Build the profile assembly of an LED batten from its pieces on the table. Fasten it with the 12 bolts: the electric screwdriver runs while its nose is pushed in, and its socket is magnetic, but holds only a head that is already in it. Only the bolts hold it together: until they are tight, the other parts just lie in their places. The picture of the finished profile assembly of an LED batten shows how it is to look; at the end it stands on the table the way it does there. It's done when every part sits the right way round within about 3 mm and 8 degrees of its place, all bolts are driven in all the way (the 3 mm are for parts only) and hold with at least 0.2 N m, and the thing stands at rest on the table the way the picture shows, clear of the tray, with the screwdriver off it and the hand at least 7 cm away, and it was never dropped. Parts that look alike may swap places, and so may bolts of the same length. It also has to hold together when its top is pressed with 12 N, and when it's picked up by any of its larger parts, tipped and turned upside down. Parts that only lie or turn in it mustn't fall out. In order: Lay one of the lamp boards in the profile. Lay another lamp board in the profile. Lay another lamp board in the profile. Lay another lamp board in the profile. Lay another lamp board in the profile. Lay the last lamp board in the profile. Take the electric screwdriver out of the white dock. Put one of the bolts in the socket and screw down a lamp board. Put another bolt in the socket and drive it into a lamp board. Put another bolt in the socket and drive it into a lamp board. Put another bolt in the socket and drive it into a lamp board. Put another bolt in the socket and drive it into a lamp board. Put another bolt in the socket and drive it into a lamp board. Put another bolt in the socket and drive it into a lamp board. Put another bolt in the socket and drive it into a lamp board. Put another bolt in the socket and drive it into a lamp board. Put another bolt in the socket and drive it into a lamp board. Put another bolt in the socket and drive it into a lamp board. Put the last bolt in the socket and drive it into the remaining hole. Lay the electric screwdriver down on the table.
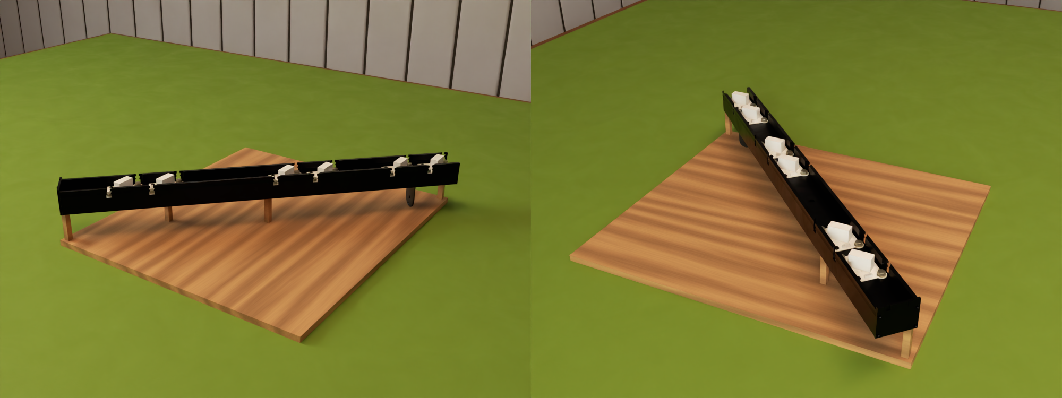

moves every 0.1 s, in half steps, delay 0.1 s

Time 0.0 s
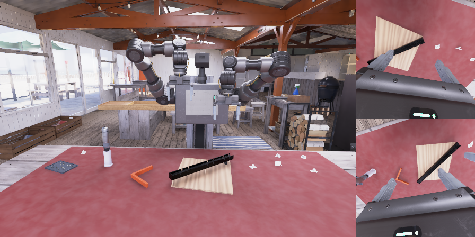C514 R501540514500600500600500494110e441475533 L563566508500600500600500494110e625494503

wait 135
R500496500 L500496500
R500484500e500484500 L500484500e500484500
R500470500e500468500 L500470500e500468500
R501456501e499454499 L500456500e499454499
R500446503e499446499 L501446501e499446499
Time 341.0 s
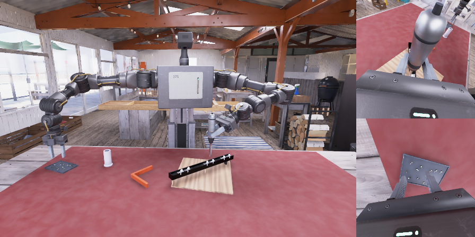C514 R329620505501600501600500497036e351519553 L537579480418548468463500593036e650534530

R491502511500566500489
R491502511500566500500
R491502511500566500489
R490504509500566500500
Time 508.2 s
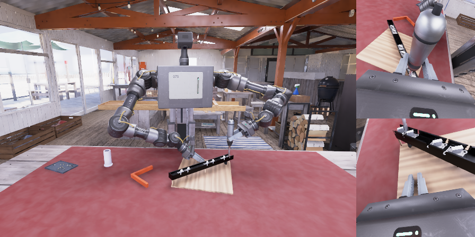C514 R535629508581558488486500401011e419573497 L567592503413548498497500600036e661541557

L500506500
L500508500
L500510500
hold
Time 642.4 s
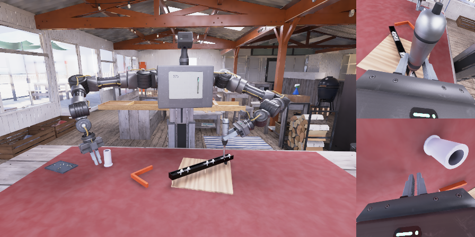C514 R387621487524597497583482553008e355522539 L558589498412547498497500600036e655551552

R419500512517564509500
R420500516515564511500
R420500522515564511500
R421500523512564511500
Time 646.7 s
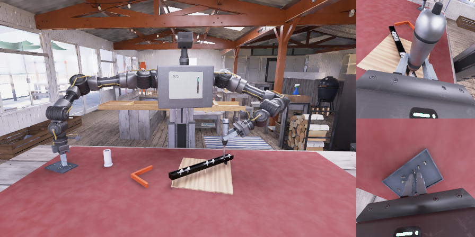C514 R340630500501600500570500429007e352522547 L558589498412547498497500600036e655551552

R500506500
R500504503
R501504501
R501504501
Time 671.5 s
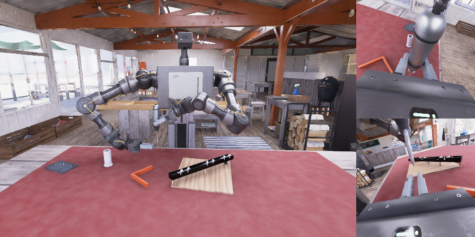C514 R461610519597500477477500403011e362551538 L465574517412547498497500600036e580570506

R487500501501500504500 L536498492
R522498488501500510500 L559500485
R566496475502500514500 L573500480
R598496462503500516500e530518446 L589500476
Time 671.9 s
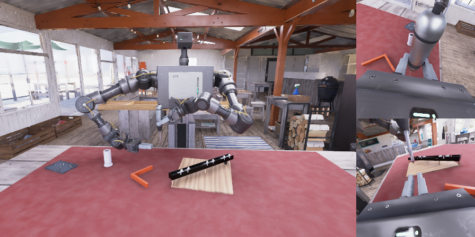C514 R463610518597504477477500403011e363551536 L473574515412548498497500600036e591569507

R605496461505500517500 L592500473
R607496460505500520500 L595502474
R607496463505500520500 L595502474
R605496461503500519500 L596504475
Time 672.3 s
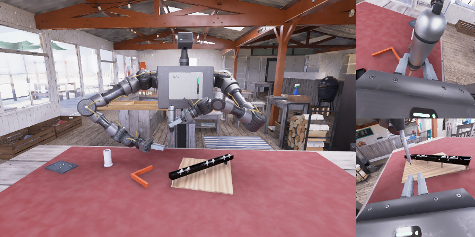C514 R484609510596517477477500403011e371556524 L491574510412547498497500600036e611567513

R605496461505500517500e573524423 L596504475
R605496461505500517500 L595502474
R605496461503500519500 L593502472
R602498464503500519500 L593504475
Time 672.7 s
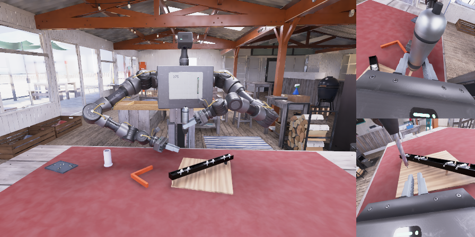C514 R505609502593528478477500403011e387561509 L510575504412547498497500600036e629563523

R602494464503500519500e602498419 L596504475
R602494464503500519500 L593502475
R604496463503500519500 L593500475
R598502462505502517500 L586500476
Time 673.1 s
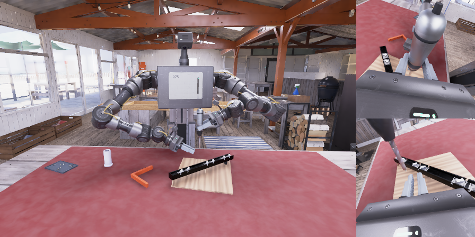C514 R526608494589540479477500403011e408559493 L529576499412547498497500600036e643557534

R589508468503502516500 L573502480
R573518477e588488466 L555508486
R553526484501500504500 L536514489
R533526492 L517518495
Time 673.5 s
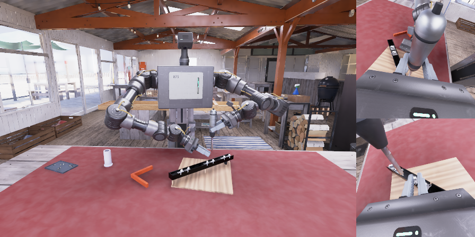C514 R543610488585548479476500403011e425557486 L543577496412547498497500600036e649554540

R520518495 L504516499
R509510498
L500502500
hold
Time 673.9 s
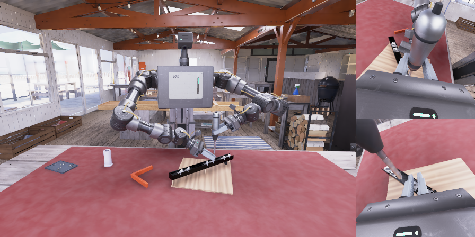C514 R547614487585548479476500403011e428559486 L544580495412547498497500600036e649555541

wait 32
R499502501
R496506501
R496510501
R499510501
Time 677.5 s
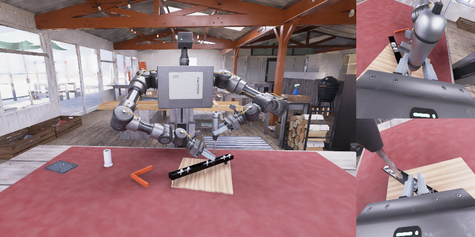C514 R546614487585548479476500403011e428560486 L544580495412547498497500600036e649555541

R499510501
R500508500
R499510501
R499512501
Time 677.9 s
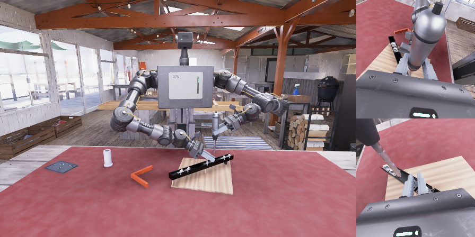C514 R546616487585548479476500403011e428561487 L544580495412547498497500600036e649555541

hold
hold
hold
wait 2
Re488532522
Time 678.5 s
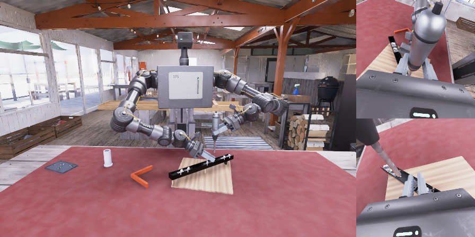C514 R546616487586547479476500403011e428561487 L544580495412547498497500600036e649555541

hold
hold
hold
R499510499
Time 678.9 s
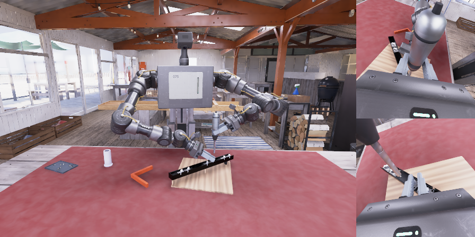C514 R546616487586547479476500403011e426565490 L544580495412547498497500600036e649555541

hold
R497510500
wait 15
L500500500
L499508501496500498500
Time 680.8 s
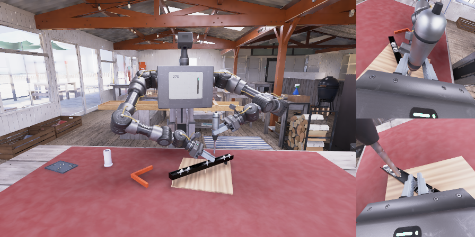C514 R546616487586547479476500403011e426565490 L544580495412547498497500600036e649555541

L496516504493500495500
L492524510492500494500
L492530510492500494500
L492534510490500495500
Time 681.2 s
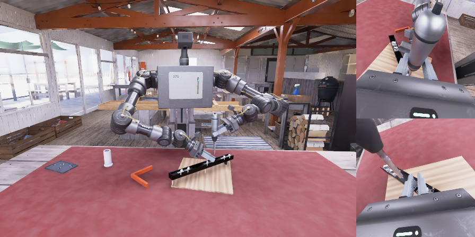C514 R546616487586547479476500403011e426565490 L543584496414550495497504600036e648556542

L495528507493500495500
L497516506
L500502500499500499500
L500498500
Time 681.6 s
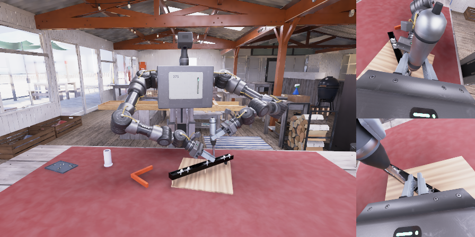C514 R546616487586547479476500403011e426565490 L542589498415552494497508600036e648558543

hold
hold
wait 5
L501500499
L500504497
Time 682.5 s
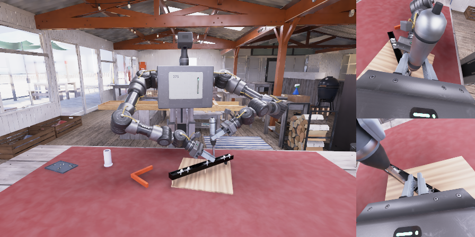C514 R546616487586547479476500403011e426565490 L542589498415552493498509600036e648558543

L499506499
hold
L497500503
L498498504
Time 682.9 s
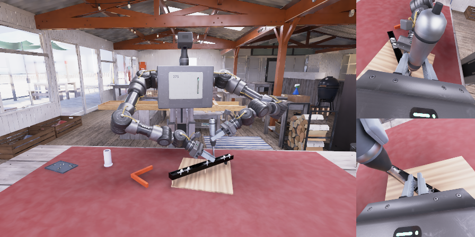C514 R546616487586547479476500403011e426565490 L542590497415552493498509600036e648559543

L497500506
hold
hold
L498500504
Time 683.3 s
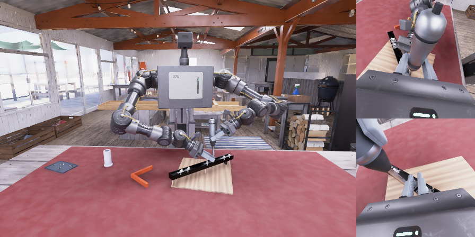C514 R546616487586547479476500403011e426565490 L542590498415553492497510599036e648559543

L500502503
L500502500
L504500496506500503500
L508500490508500506500
L509498486508500506500
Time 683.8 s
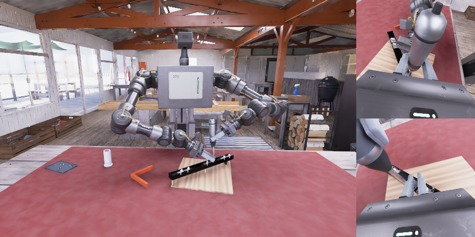C514 R546616487586547479476500403011e426565490 L542590497414551494497507600036e648559543

L506500492506500503500
hold
L499500501
hold
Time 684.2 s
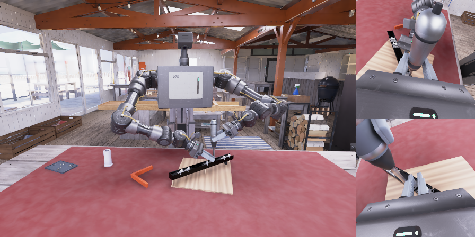C514 R546616487586547479476500403011e426565490 L543590496414550495497505600036e647559543

hold
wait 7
L499498501
hold
hold
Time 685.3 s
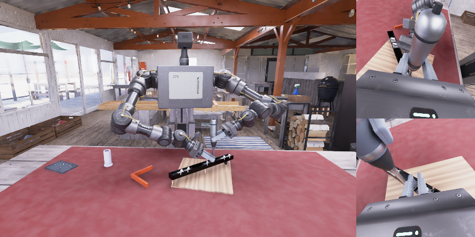C514 R546616487586547479476500403011e426565490 L543590496414550495497505600036e647559543

L499500501
hold
L498498504
L500498500
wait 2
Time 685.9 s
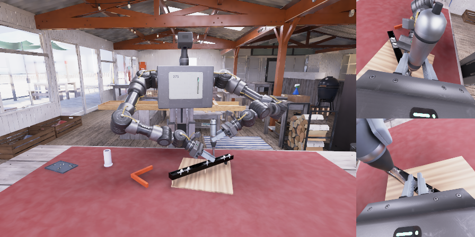C514 R546616487586547479476500403011e426565490 L543590497414550495497506600036e647559543

L500498500
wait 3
L499500501
hold
L497502503
hold
L500502503
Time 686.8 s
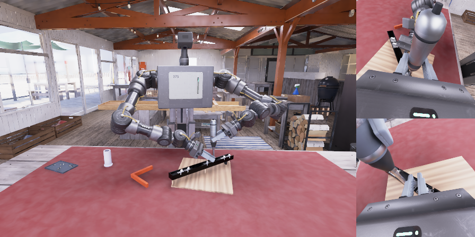C514 R546616487586547479476500403011e426565490 L543591497414551495497506600036e647559543

L500502500
L503502497507500505500
L505500493508500506500
L505500490511500506500
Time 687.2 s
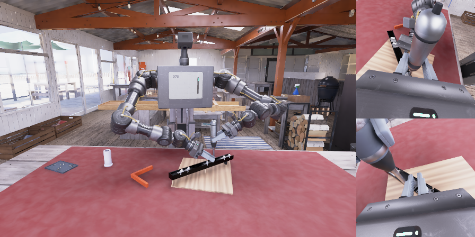C514 R546616487586547479476500403011e426565490 L543591496413549496497504600036e647559543

L505500490
hold
L501502499501500501500
hold
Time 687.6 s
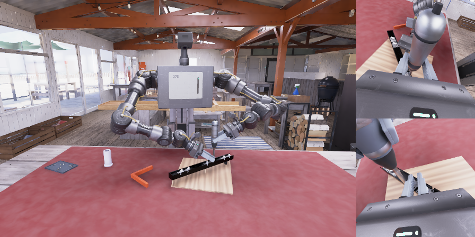C514 R546616487586547479476500403011e426565490 L544591495412548498497500600036e647559542

hold
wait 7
L501504499
hold
L501504499
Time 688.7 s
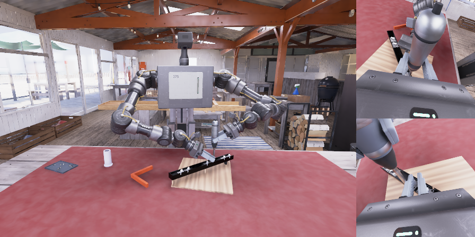C514 R546616487586547479476500403011e426565490 L544591495412547498497500600036e647560543

hold
L501506499
hold
hold
hold
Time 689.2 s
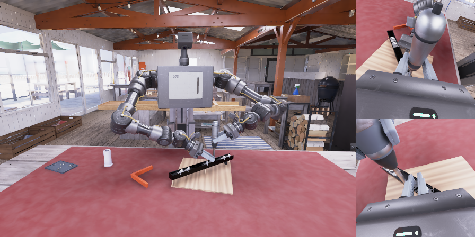C514 R546616487586547479476500403011e426565490 L544591495412547498497500600036e647560543

hold
L500506500
hold
hold
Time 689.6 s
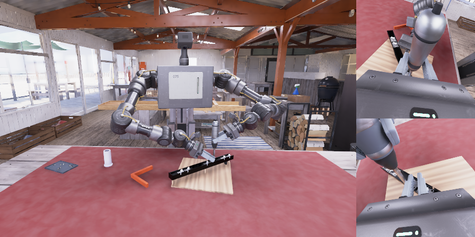C514 R546616487586547479476500403011e426565490 L544591495412547498497500600036e647560543

hold
hold
hold
L500506500
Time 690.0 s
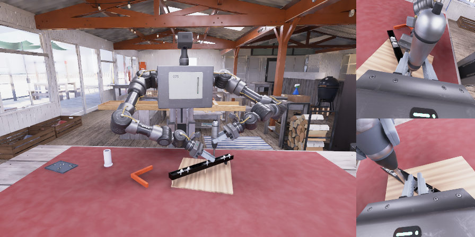C514 R546616487586547479476500403011e426565490 L544591495412547498497500600036e647560543

hold
hold
hold
hold
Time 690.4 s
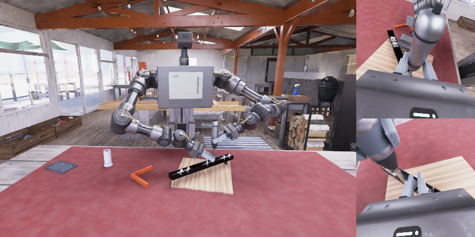C514 R546616487586547479476500403011e426565490 L544592495412547497497500600036e647560543

L500506500
hold
hold
hold
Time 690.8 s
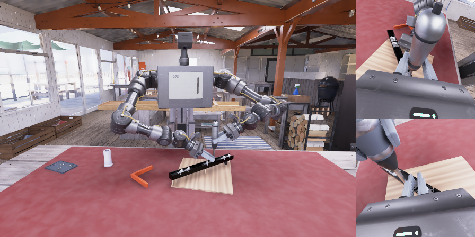C514 R546616487586547479476500403011e426565490 L544592495412547497497500600036e647560543

hold
hold
hold
hold
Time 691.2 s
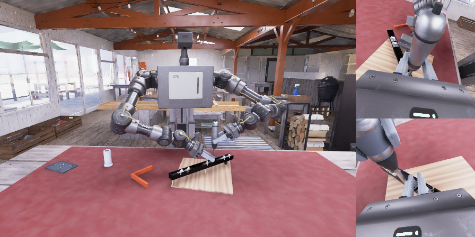C514 R546616487586547479476500403011e426565490 L544592495412547497497500600036e647560543

hold
Le493512501
L500506500
hold
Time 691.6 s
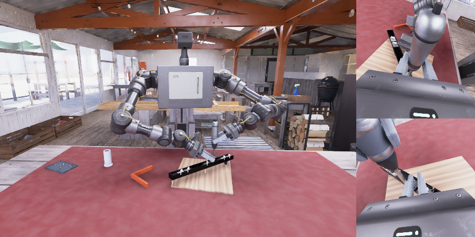C514 R546616487586547479476500403011e426565490 L544592495412547498497500600036e646561543

hold
hold
hold
L500506500
